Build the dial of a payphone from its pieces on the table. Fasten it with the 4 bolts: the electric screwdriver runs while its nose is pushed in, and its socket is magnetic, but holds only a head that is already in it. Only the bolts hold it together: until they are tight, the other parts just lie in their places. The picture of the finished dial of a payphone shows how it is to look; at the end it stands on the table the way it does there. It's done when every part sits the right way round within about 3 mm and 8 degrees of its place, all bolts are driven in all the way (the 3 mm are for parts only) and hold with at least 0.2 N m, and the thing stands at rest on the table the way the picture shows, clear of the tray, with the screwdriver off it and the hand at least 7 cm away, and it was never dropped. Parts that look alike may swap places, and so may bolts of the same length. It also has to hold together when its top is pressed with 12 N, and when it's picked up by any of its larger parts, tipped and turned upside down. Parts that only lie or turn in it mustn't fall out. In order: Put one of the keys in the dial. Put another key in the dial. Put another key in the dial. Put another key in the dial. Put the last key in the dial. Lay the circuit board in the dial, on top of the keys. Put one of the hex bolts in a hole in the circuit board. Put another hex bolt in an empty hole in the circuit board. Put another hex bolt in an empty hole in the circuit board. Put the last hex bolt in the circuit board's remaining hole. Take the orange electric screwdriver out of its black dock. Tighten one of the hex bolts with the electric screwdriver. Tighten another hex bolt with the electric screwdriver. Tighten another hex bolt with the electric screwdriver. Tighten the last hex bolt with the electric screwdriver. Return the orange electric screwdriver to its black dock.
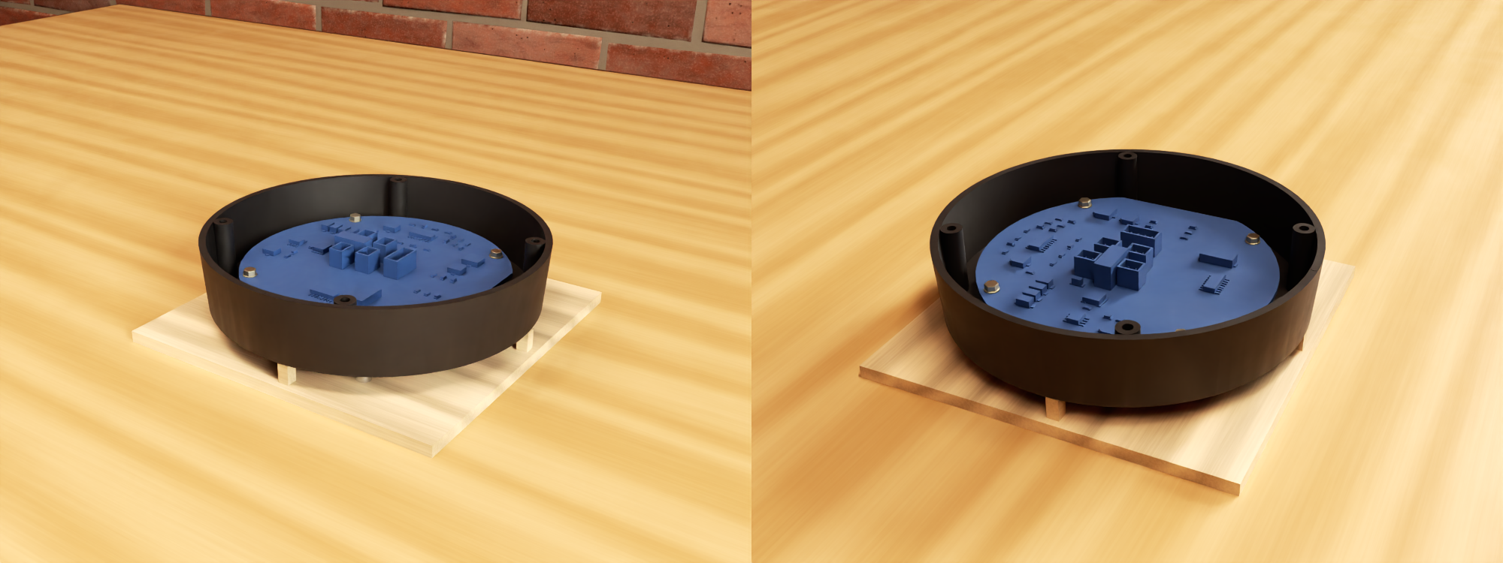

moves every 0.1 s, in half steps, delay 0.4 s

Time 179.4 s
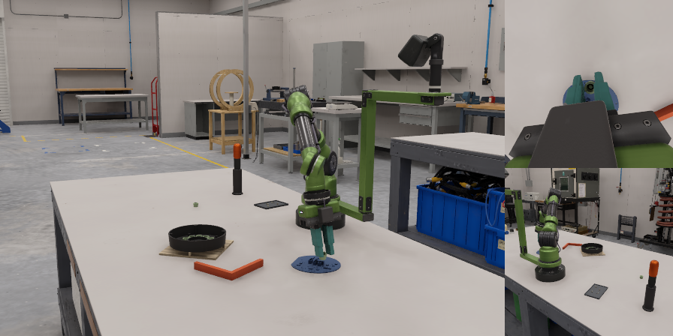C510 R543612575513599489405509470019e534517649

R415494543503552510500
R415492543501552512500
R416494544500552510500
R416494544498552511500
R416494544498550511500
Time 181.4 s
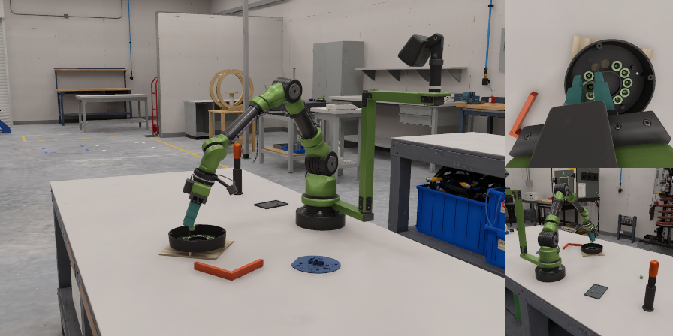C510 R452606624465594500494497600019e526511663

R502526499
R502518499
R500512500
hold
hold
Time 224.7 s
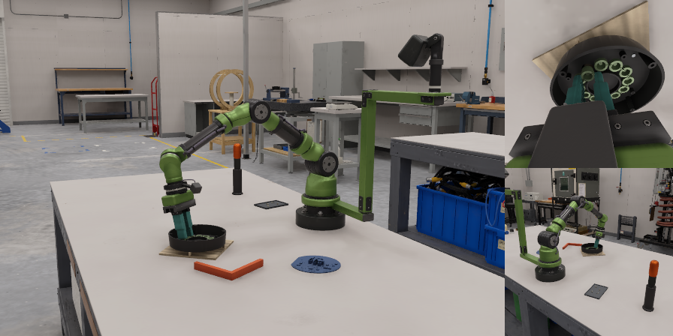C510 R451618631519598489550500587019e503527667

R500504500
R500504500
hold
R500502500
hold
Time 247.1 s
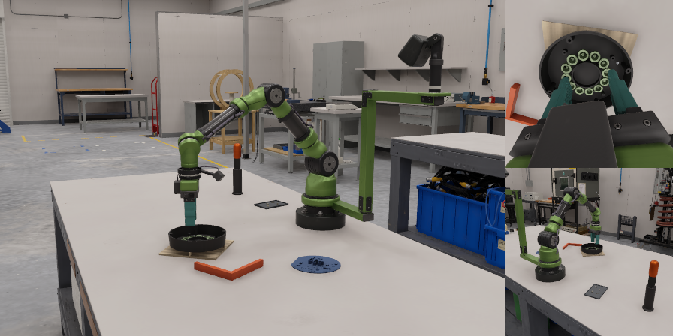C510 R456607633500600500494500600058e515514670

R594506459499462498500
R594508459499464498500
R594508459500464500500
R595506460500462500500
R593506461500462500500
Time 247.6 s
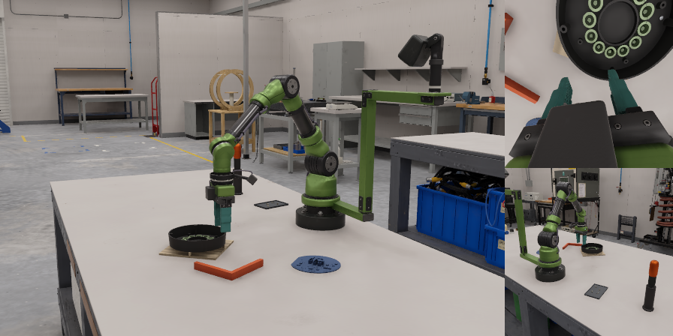C510 R481609623500600501465499594058e526508669

R593506461502464499500
R595506460500464497500
R595510460499464498500
R593514461500468500500
R586516465500472500500
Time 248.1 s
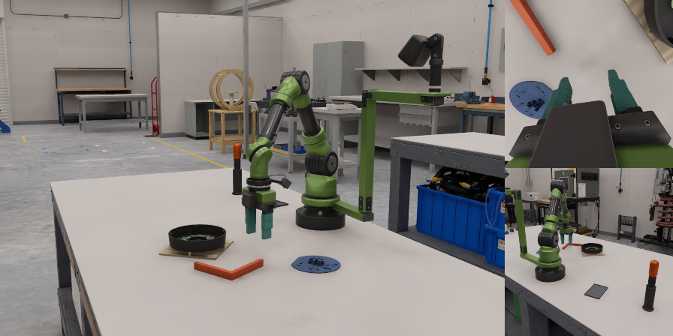C510 R507611611499600500435499576058e534506666

R575516467500478500500
R560516473499484498500
R545518480499488498500
R529520486500490500500
R517520493500494500500
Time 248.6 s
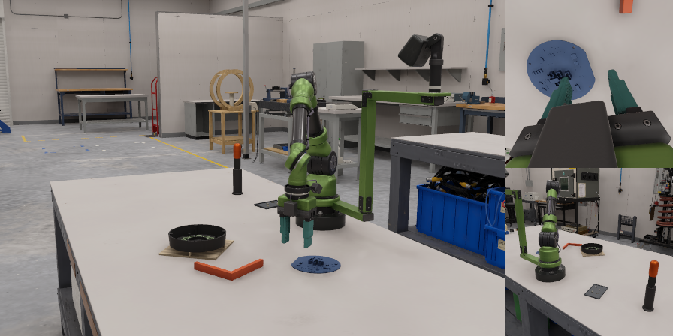C510 R532614601500600501414499552058e540507660

R505518496
R502514499
R500508500
R500502500500498500500
hold
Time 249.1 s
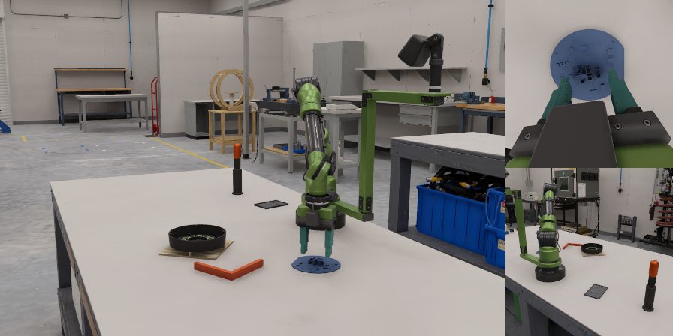C510 R543619596500600501409500542058e542510654

R500500500
hold
hold
hold
hold
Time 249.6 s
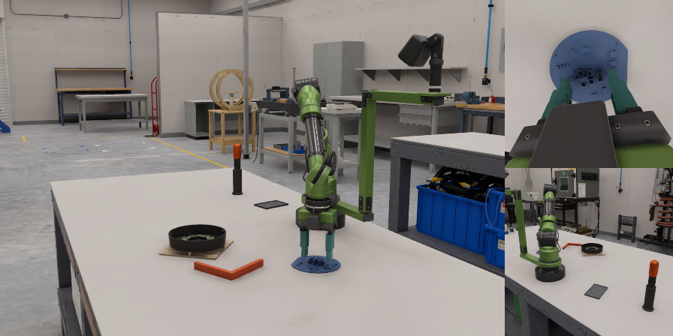C510 R543621596500600500409500541058e542511653

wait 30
R500504500
R498510501
R498514501
R500512500
R500508500
R500506500
R500504500
R500502500
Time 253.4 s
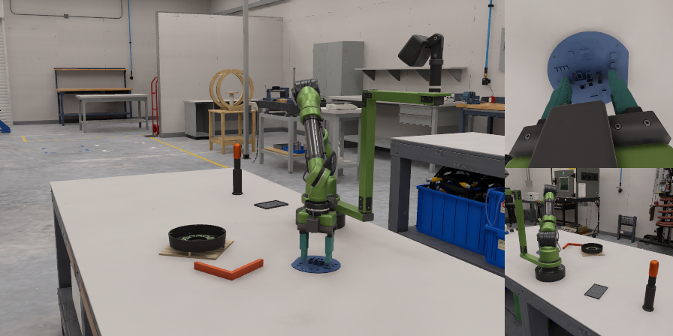C510 R543624596500600500409500541058e541512652

R500500500498500501476
hold
R500500500500500500500
hold
hold
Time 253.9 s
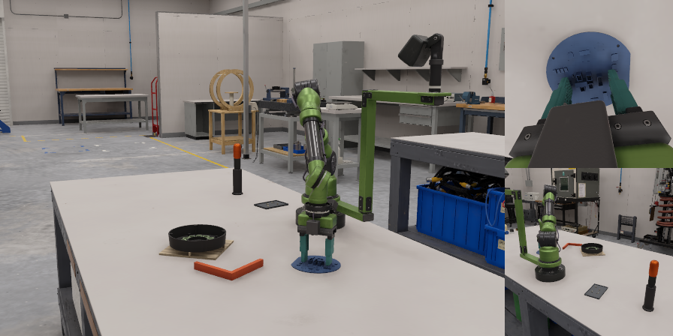C510 R543625596500600500409500541058e541513651

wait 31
R500498500
R498482501
R494462502
R480450507500498500500
R465448516
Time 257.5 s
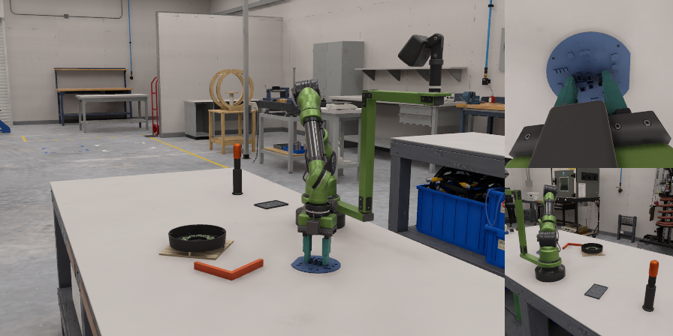C510 R543625596500600500409500541040e541512651

R442454525500496500500
R420462533500496500500
R410476539502496499500
R404486541502494499500
R402490542501494502500
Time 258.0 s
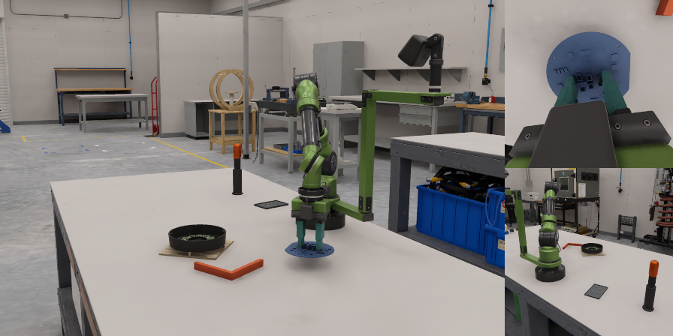C510 R538614599500600500408500539040e541508658

R401494545500494503500
R402496542500494500500
R402494539500494500500
R402496542501496502500
R403496544501496502500
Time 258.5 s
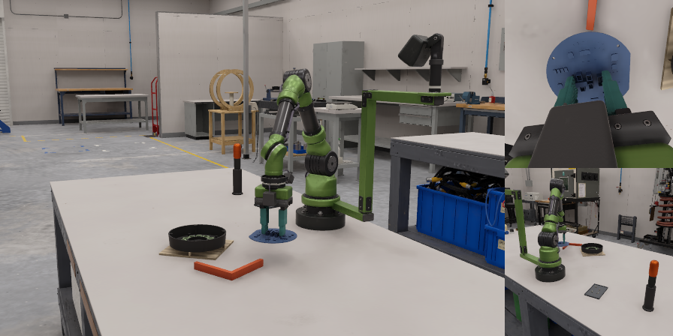C510 R512608609500600500406500535040e535505668

R403496544500494500500
R404496541500494500500
R411500538
R422502532500498503500
R440504527500496503500
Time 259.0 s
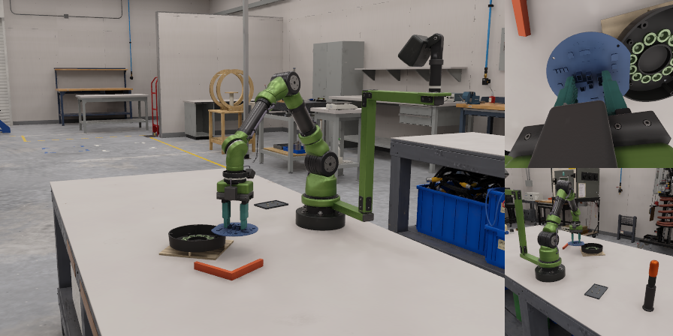C510 R485607621500600500405500530040e526507672

R454508521
R466510515
R477510509
R486510505
R494512502
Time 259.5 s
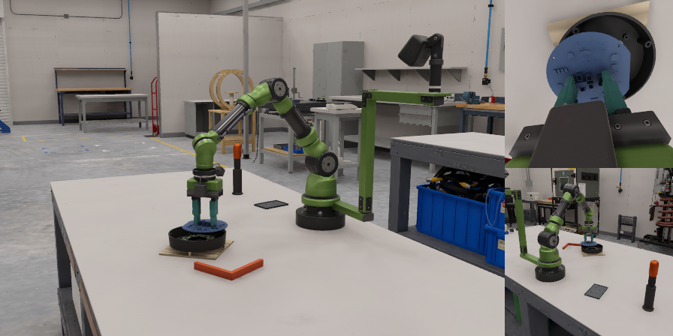C510 R464607630499600500403499526040e516511675

hold
hold
hold
hold
hold
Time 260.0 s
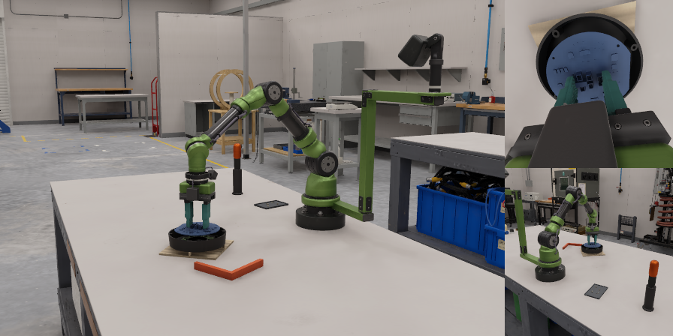C510 R460611632499600500403499526040e512514675

hold
R500500500
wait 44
R500502500
R500512500
R502520499500500497500
R500522497
R499520498500500500500
R500516500
R500514500
R500510500
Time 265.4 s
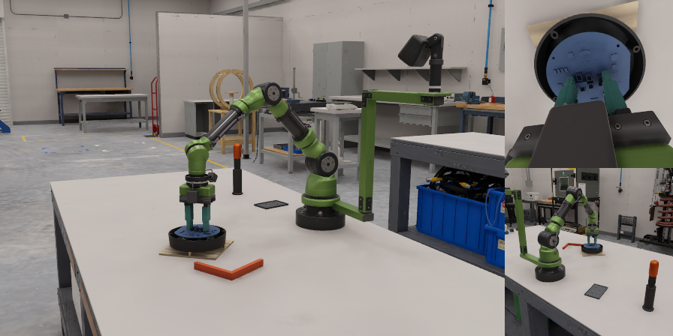C510 R460613632500600500403500526040e511515674

R500506500
R500504500
hold
R500502500
hold
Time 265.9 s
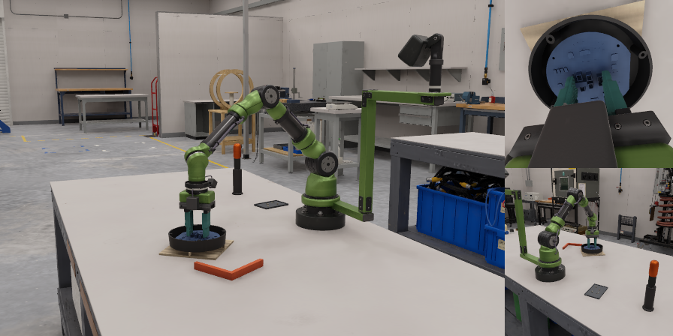C510 R460617632500600500403500526040e510517674

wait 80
R500500500500500500514
R500500500500500500511
hold
hold
hold
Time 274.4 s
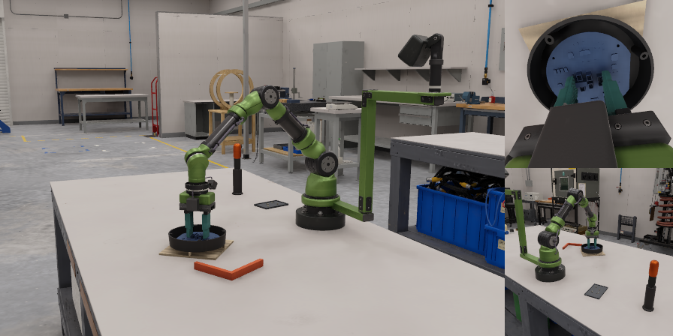C510 R460618632500600500403500526040e509517673

hold
R500492500
R500474500
R501464509499502498473
R505468521499504496500
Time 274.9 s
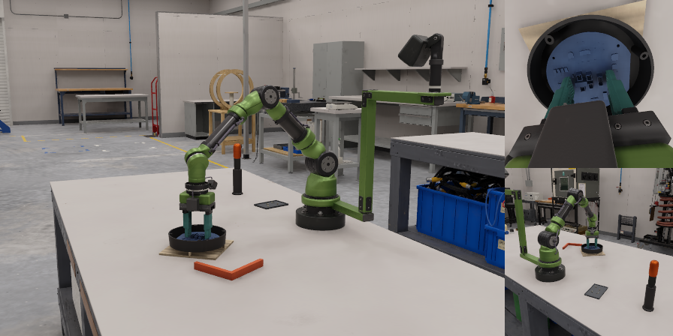C510 R460618632500600500403500526051e509517673

R509478543500510493500
R514488567497516490500
R517494587497520485500
R521498596497522482500
R522502601499526481500
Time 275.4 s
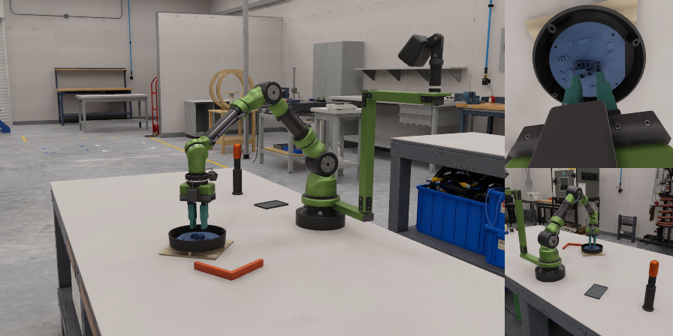C510 R461611635502600499404502528024e512514676

R520504602499528478500
R520506602501530477500
R520506602502530476500
R522506601503530473500
R523504599504532472500
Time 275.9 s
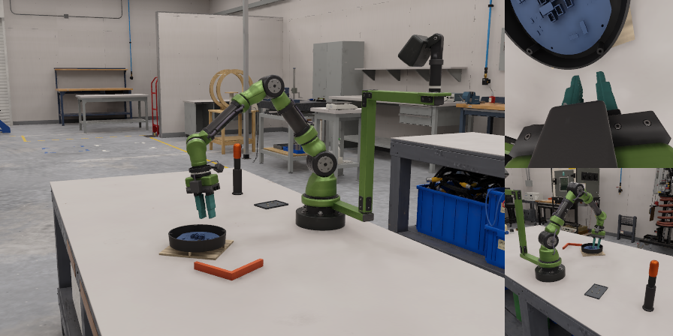C510 R466610660516599495414517548024e515509688

R525502598506532474500
R528504599507532472500
R531504596509530471500
R534504594510530470500
R536504593512530469500
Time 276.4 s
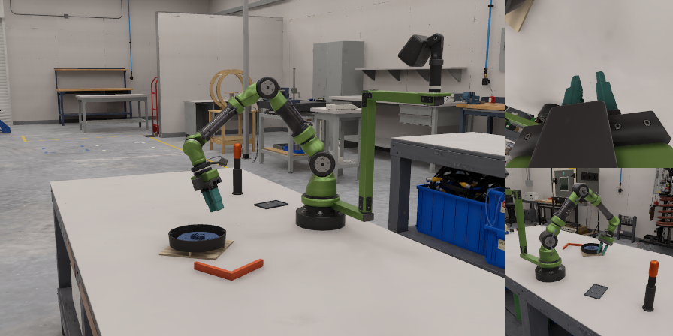C510 R471611687537592489438533571024e512510698

R537504592514530468500
R542504591514528468500
R546504590516526468500
R549506588516524468500
R553506583518522470500
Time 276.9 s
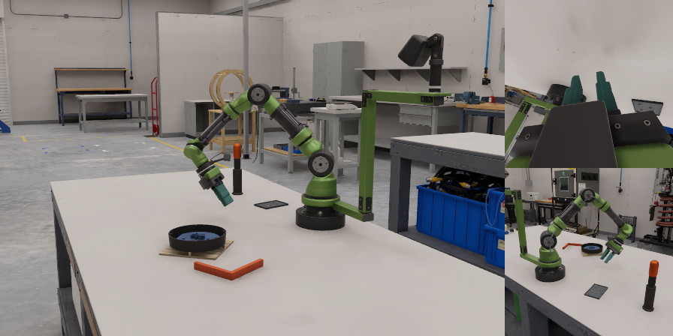C510 R480612714557580483472539588024e507516708

R557506582518520470500
R563506583518520470500
R566506580519518471500
R568506579517514473500
R564508574517512475500
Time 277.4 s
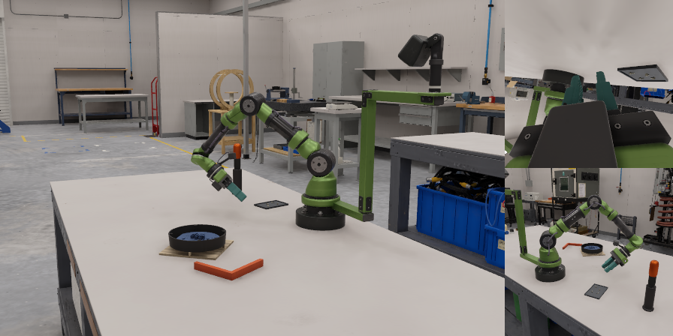C510 R494614738574564478504528596024e501525717

R558510566515510479500
R550510555513508483500
R539508543509504489500
R529508533506502491500
R519510523505502494500
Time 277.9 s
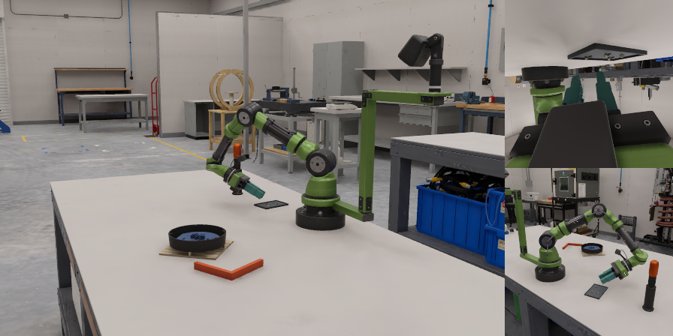C510 R512616759584547474524509597024e498534727

R511512515
R505512506
R501510502500500500500
hold
hold
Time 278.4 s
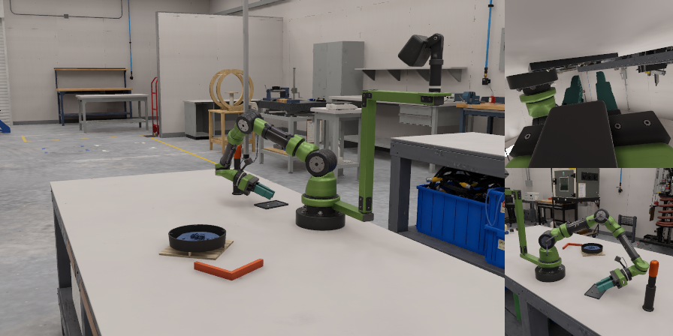C510 R520618769587541474529500596024e497541734

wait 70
R500500500500500500488
R502504499500498500500
R502508499500494500500
R502510499
R500510500
R500510500
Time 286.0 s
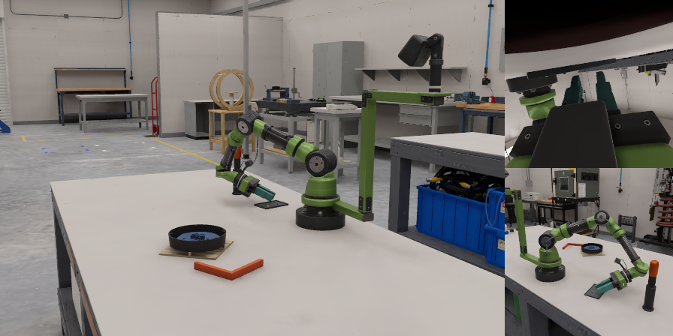C510 R521620769587541474529500596024e497543734

hold
R500502500
R500502500500500500488
hold
hold
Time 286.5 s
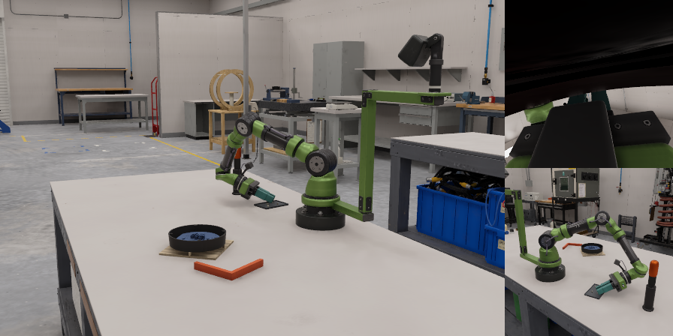C510 R521622769588541476526500596012e496544734

hold
hold
R500500500
hold
hold
hold
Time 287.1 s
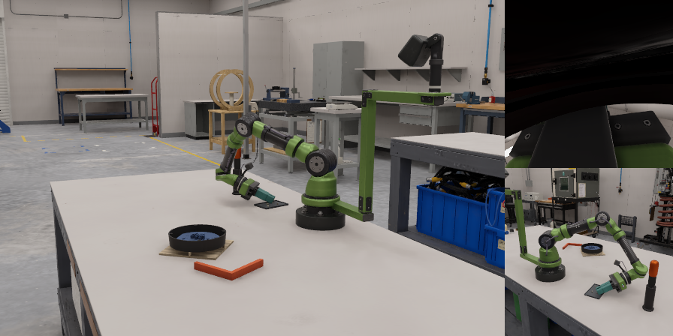C510 R521623769588541476527500596006e496544734

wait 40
R499488498503500500500
R495472494504502502500
R483462477508504504500
R469462461515506507500
R453468443520508507500
R442478428523512511500
R437486420528514514500e509456449
R435490418529514516500
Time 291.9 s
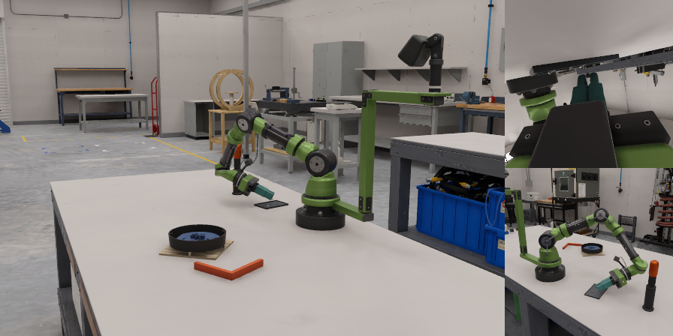C510 R519618767587543476528497596006e497539731

R437494417529516516500
R439496416530520518500
R440498415530522518500
R442498414530522518500
R445498414530524520500
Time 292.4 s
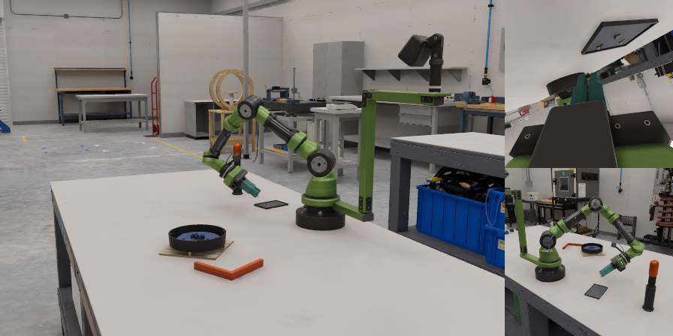C510 R504612748579558480539478590006e499527717

R448498412528526522500
R449498411528528522500
R452498411528528522500
R453498413527528523500
R454498410524530522500
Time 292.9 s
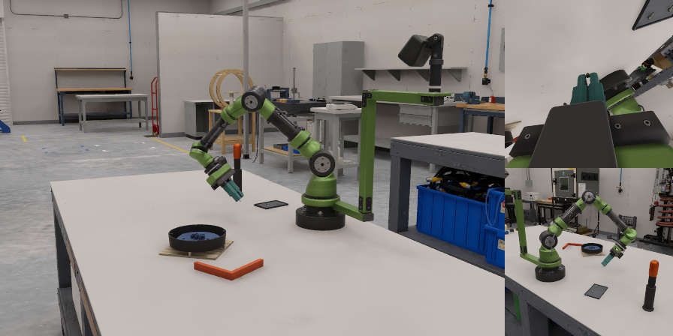C510 R488611724564576485560463571006e503519701

R457496407522530523500
R459496406521530525500
R460498405518530524500
R459498406517530523500
R460496405515530524500
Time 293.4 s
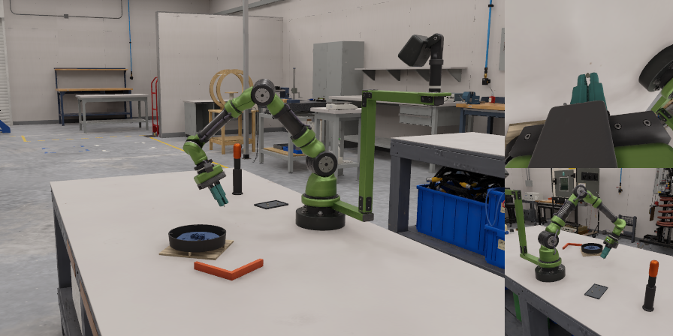C510 R474611699544590492583463542006e510513686

R462496404512530523500
R462496404511528522500
R461498407510524520500
R465500414509522519500
R470504425506518515500
